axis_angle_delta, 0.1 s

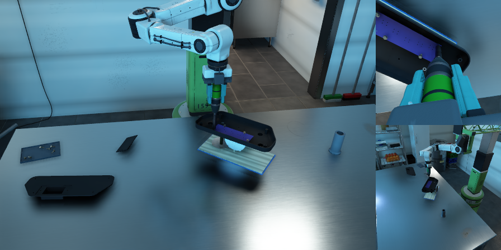R 692 -103 253, 1 0 -100, -1 -100 0, 36. Base. Camera 1739 -351 844, -83 12 -55, 14 99 0

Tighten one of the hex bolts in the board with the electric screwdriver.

position: 0.0 0.0 -0.3; rotation: -0.85 -0.47 -0.23 0.1; gripper: 0.0
base: 0.0 0.0 0.0
